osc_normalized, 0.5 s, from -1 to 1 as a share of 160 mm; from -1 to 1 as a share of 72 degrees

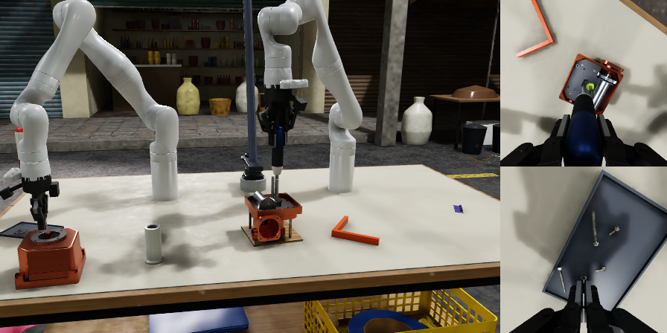R 338 -669 32, 0 0 -100, -100 -10 0, 2. L 424 -2 281, 1 2 -100, 52 -85 -1, 32. Camera 1592 -265 513, -96 15 -25, 16 99 0

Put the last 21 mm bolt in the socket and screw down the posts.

[0.033, 0.309, 0.181, 0.096, -0.024, 0.257, 1.00, 0.004, -0.016, 0.437, -0.021, 0.002, 0.000, 0.99]
